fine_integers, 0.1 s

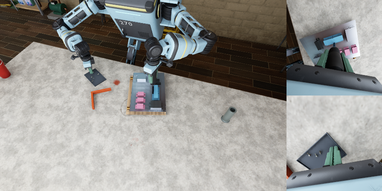R 442 -210 16, 1 -1 -100, -82 -57 0, 2. L 504 278 177, 0 1 -100, 97 -23 0, 37. Base. Camera 1094 458 857, -55 -23 -81, -34 94 -3
44198,-21023,1561,27765,-14617,169,171,50408,27782,17738,-24561,-19490,-131,3717,0,0,0

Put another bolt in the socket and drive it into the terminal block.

44237,-21015,1511,27761,-14613,165,0,50451,27758,17341,-24600,-19512,-104,2735,1,-13,0
